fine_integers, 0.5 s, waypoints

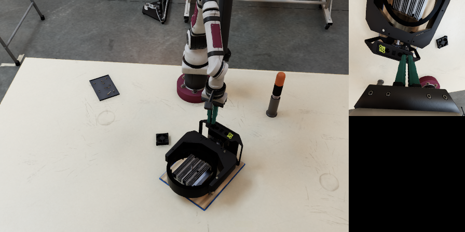R 346 72 185, 0 -1 -100, -34 -94 2, 5. Camera 1338 30 1267, -68 -6 -73, -9 100 0
34624,7213,18467,30787,-5447,-18,456

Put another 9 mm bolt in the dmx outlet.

34865,8148,17104,31146,-4439,33,7
